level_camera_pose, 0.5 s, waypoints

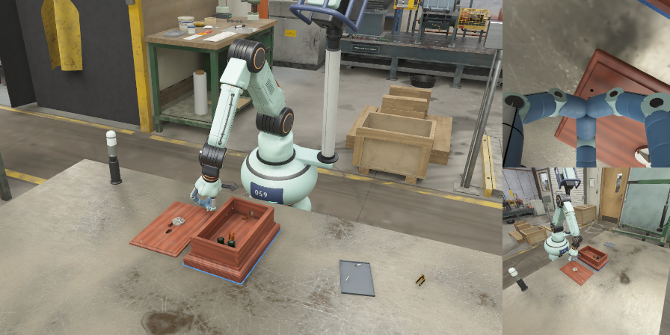R -154 875 1415, -16 94 29, -51 17 -84, 0, tips 0 -8 132, 7 4 133, -7 4 132. Base. Camera 907, 1 45 89, 100 -2 0
R462719604484594529449517416000t500500500i500500500m500500500 B500500500

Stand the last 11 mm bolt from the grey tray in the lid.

R462721604483594530449517416000t500504498i493496494m506496495
